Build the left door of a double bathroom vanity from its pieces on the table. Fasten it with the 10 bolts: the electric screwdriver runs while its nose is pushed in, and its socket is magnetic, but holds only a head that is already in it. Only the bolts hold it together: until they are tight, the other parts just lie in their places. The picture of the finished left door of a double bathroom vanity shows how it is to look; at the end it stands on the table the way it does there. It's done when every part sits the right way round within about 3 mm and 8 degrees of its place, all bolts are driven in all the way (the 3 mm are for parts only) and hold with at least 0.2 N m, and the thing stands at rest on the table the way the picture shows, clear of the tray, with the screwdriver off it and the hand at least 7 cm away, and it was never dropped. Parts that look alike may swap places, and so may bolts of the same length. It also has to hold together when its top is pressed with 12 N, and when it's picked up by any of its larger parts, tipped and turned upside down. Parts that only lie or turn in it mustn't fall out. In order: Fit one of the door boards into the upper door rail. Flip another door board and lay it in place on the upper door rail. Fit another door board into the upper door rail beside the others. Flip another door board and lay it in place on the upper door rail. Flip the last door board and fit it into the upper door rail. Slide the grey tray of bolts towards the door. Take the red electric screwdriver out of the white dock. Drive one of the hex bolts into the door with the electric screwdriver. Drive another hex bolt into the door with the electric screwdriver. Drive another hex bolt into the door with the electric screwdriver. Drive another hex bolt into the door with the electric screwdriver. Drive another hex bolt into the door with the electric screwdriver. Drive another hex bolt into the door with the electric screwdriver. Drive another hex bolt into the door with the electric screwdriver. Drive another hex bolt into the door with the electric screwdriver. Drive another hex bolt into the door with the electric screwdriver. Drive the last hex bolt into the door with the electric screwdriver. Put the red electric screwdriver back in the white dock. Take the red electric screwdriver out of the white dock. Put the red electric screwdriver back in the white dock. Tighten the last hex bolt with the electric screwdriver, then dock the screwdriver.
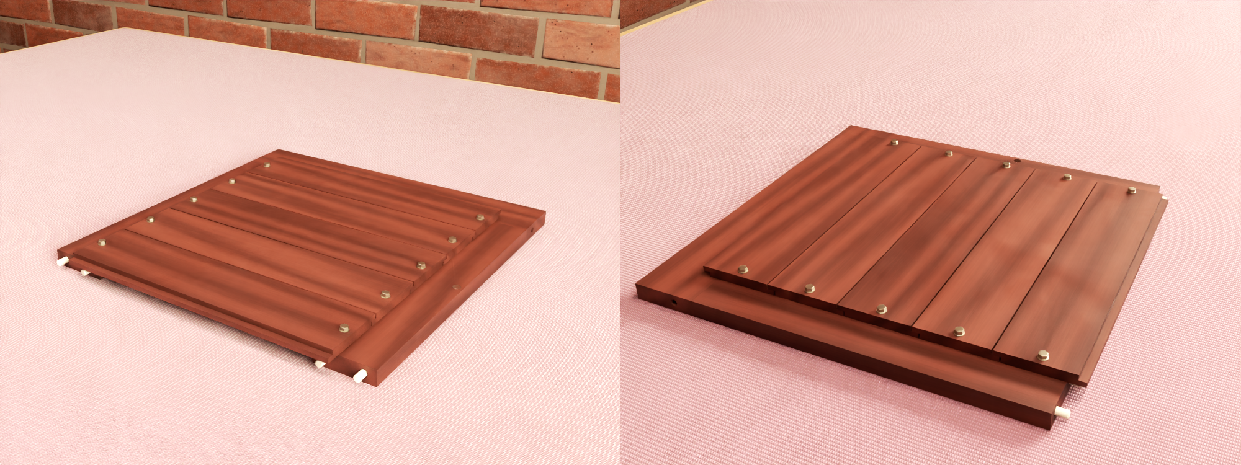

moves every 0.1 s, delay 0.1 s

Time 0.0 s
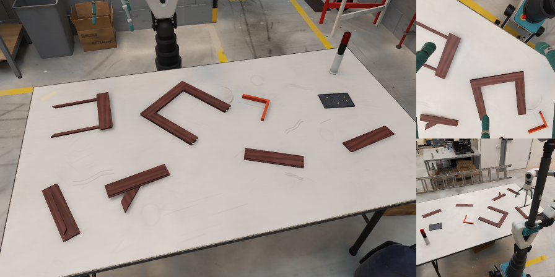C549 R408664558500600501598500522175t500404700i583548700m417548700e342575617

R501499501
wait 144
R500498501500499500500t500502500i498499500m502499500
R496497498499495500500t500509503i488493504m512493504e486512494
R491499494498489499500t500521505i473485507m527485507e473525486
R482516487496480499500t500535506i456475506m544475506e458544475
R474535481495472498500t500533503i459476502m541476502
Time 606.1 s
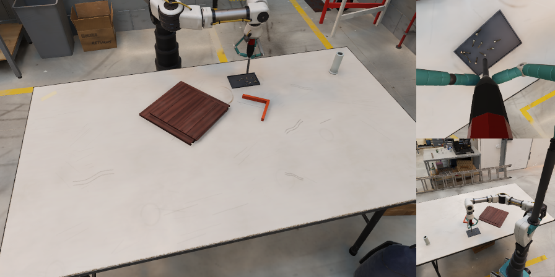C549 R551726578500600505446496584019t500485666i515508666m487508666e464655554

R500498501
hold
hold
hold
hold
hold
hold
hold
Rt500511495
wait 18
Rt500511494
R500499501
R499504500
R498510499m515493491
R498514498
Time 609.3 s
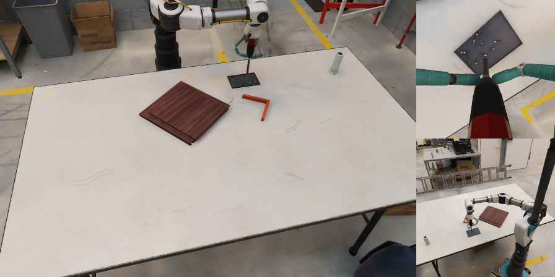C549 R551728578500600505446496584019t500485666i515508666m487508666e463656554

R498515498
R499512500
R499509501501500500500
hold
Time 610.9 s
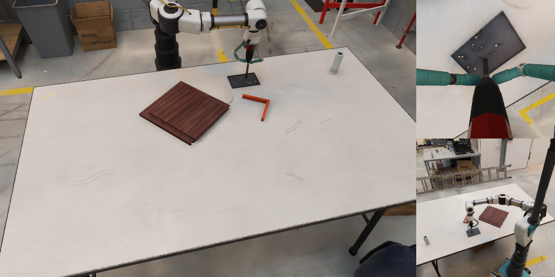C549 R551733577500600506443495582018t500486666i515508666m487508666e463658554

R503499508499475499500
R503499508499475499500
R503499508499474500500
R503499508500474500500i484491490
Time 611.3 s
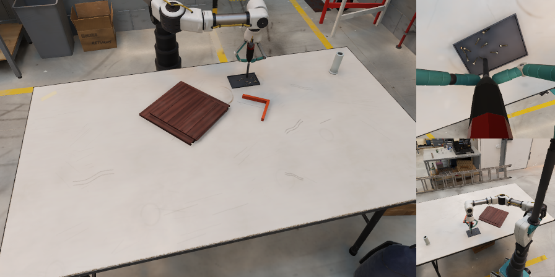C549 R551733579499600505424496564018t500486666i515508666m487508666e465657555

R503499507500474500500
R503499507500475500500
R503499507499475500500m514493491
R503499508499474500500
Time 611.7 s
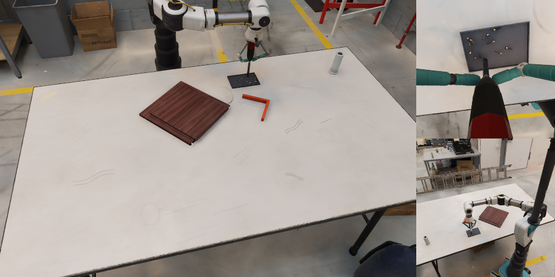C549 R552733581498600504407496537018t500486666i515508666m487508666e467656557

R503499507500474500500
R503499506500474501500
R504499506500475501500
R504499507500475501500t500510494
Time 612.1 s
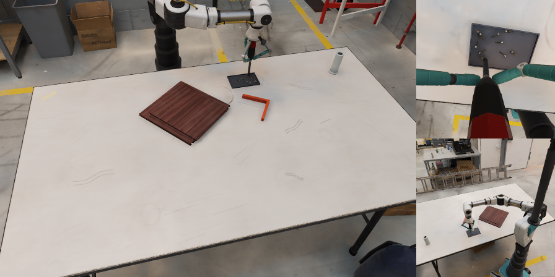C549 R553733583496600503400496509018t500486666i515508666m487508666e470655559

R504499508500475500500
R503499507500474500500
R504499507501475500500
R505499506501476501500
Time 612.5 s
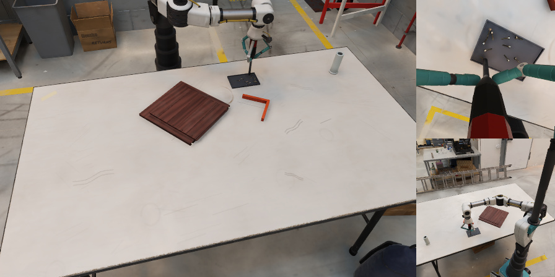C549 R554733585495600502402496480018t500486666i515508666m487508666e472654561

R506499506500478501500i484490490
R507499506500483500500
R507499505500488500500
R505499504
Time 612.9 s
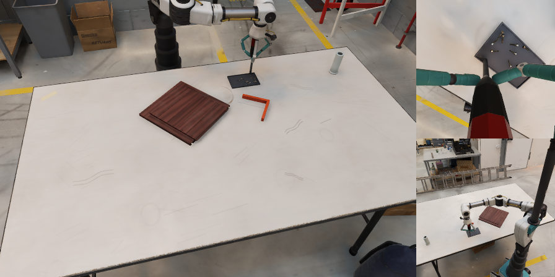C549 R555733586494600501409495460018t500486666i515508666m487508666e474654563

R503499502500497500500
hold
hold
hold
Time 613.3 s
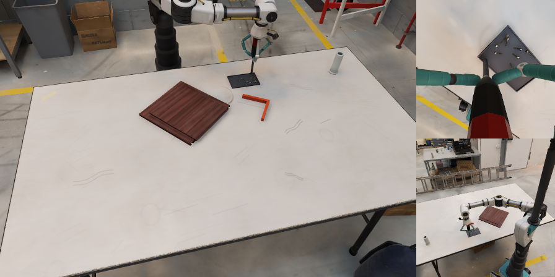C549 R557733586494600501411495455018t500486666i515508666m487508666e475654565

Re501495500
hold
R500497501
R499495501
R496492499501500497500
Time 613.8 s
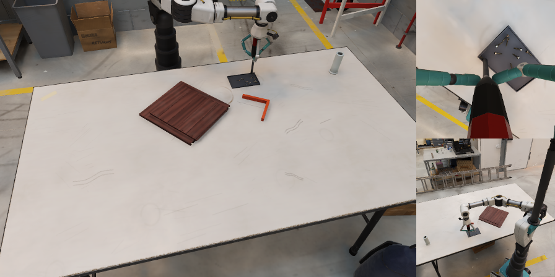C549 R557733586494600501411495455018t500486666i515508666m487508666e475652565

R491490496504500492500
R483491491509500484500
R475496487513499477500
R470501484516499471500
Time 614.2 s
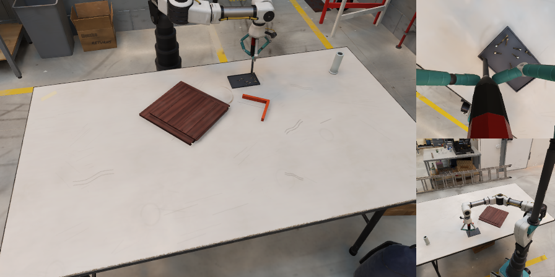C549 R555731585504600506411506455018t500485666i515508666m487508666e463654553

R467505483518499469500i483491490
R467509484518500468500
R469513485518500469500
R472517487517500469500
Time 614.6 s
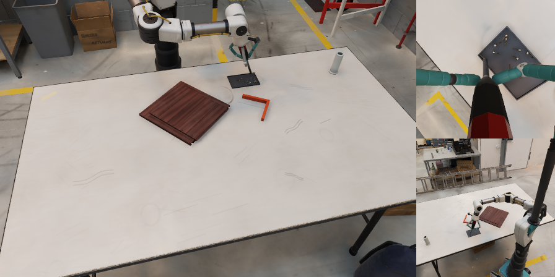C549 R547733581537590523420544458018t500486666i515509666m487508666e431669540

R475521488517499470500
R476524489517500471500
R478526489516500471500
R482523489513501476500
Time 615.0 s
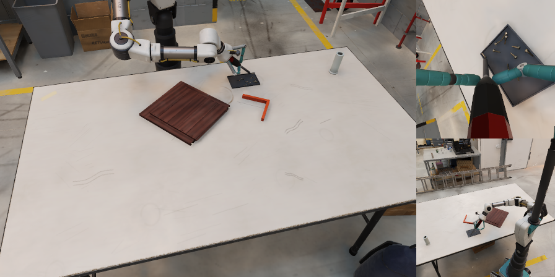C549 R541737579560570537438571467018t500486666i515509666m487508666e410683542

R488515492507501484500
R494506496503501492500i484490489
hold
hold
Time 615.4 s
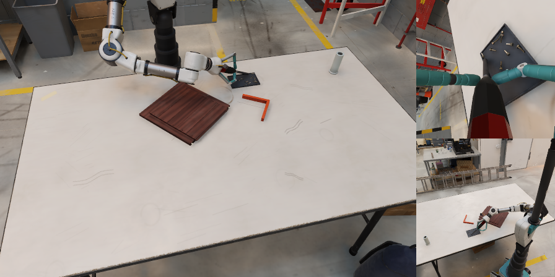C549 R538742576574551543455586476018t500486666i515509666m487508666e396697551

Ri483490490
hold
hold
R500498501499500501500
hold
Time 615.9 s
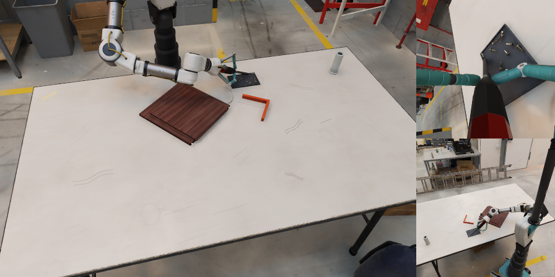C549 R538742576575550543455586477018t500486666i514509666m487508666e395698552

hold
hold
Rt500510495
hold
Rm513493491
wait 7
Ri483489489
hold
hold
Ri484490490
hold
hold
Ri483489489
hold
hold
Ri484490490
hold
hold
Ri483489489
Rm513493492
Ri483490490
Ri484490490
hold
hold
Ri483489489
R501498502
R503499504
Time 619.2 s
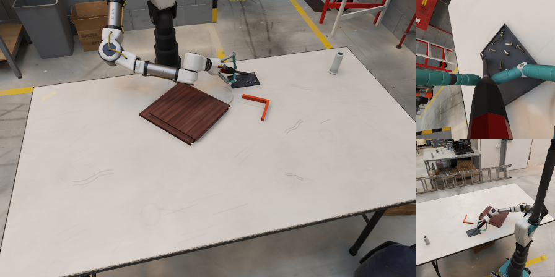C549 R538742576574551543455586476018t500486666i515508666m487508666e395697551

R505501507i484490490
R507502508
R506502507
R506501505i483489489
